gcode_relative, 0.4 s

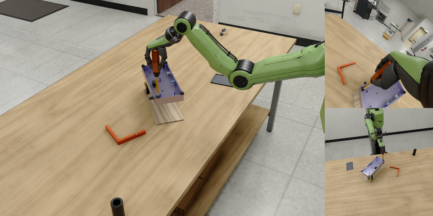R 714 -249 298, 7 0 -100, 97 -24 7, 20, tips 15 30 124, 24 64 125, 5 66 125, -10 43 56. Base. Camera 384 894 937, 21 -79 -58, -97 -24 -4

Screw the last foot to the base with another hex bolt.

G91 G1 X0.0 Y0.0 Z0.0 A0.0 B0.0 C0.0 S5.7
M100 (thumb) -1.2 0.0 0.0
M100 (index) -0.3 0.1 0.9
